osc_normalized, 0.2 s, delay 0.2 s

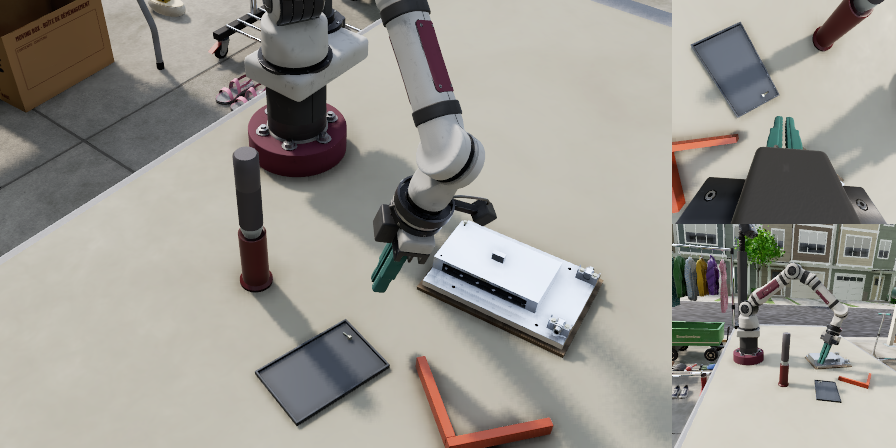R 344 -225 86, -28 -5 -96, -66 73 16, 4. Camera 716 -785 821, -45 57 -69, 77 63 1

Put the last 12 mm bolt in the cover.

[-0.013, -0.067, -0.044, -0.025, -0.109, -0.341, 0.83]
